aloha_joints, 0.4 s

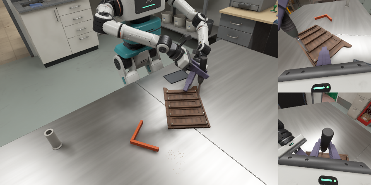R joints 96 34 -111 76 -62 25 -24, 677 -81 174, 49 59 -64, 77 -64 0, 31. L joints 59 15 -78 63 -79 33 -49, 589 -104 37, 25 -78 -57, -95 -30 0, 0. Torso joints 337. Base. Camera 1119 -747 703, -65 41 -64, 58 81 -8
[1.028, 0.256, -1.355, 1.092, -1.385, 0.583, -0.862, 0.00, 1.670, 0.602, -1.941, 1.330, -1.074, 0.440, -0.427, 0.24, 0.337, 0.000, 0.000, 0.000]

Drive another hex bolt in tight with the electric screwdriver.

[1.025, 0.247, -1.365, 1.072, -1.389, 0.593, -0.861, 0.00, 1.661, 0.602, -1.935, 1.322, -1.070, 0.443, -0.438, 0.00, 0.337, 0.000, 0.000, 0.000]
